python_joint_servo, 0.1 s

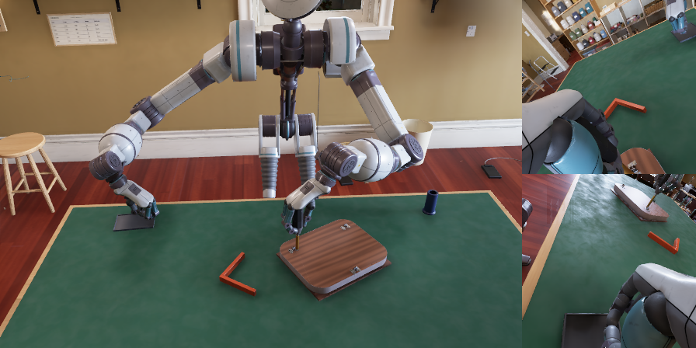R joints 12 57 14 95 86 -87 -69, 480 -582 791, -12 -9 -99, 38 91 -14, 0, tips 24 48 133, 28 68 135, 9 56 79. L joints 66 26 -44 102 59 -76 -12, 699 -22 908, -1 -3 -100, -46 89 -3, 22, tips 25 -39 153, 34 -81 154, 9 -81 154. Torso joints 476. Base. Camera 1793 -144 1795, -85 0 -53, 2 100 -3
right.servo_j([0.208, 0.986, 0.244, 1.652, 1.502, -1.513, -1.213])
right.gripper.move(0.000)
right.move_thumb(0.024, 0.048, 0.133)
right.move_index(0.028, 0.068, 0.135)
right.move_middle(0.009, 0.056, 0.079)
left.servo_j([1.152, 0.449, -0.771, 1.779, 1.028, -1.325, -0.206])
left.gripper.move(0.022)
left.move_thumb(0.025, -0.039, 0.153)
left.move_index(0.034, -0.081, 0.154)
left.move_middle(0.009, -0.081, 0.154)
torso.move(0.476)
base.move(0.000, 0.000, 0.000)

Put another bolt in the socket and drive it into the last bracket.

right.servo_j([0.190, 0.962, 0.260, 1.721, 1.418, -1.437, -1.009])
right.move_thumb(0.024, 0.051, 0.132)
right.move_index(0.029, 0.064, 0.132)
left.servo_j([1.149, 0.449, -0.773, 1.776, 1.025, -1.321, -0.209])
left.gripper.move(0.007)
left.move_thumb(0.025, -0.065, 0.144)
left.move_index(0.032, -0.068, 0.150)
left.move_middle(0.008, -0.070, 0.150)
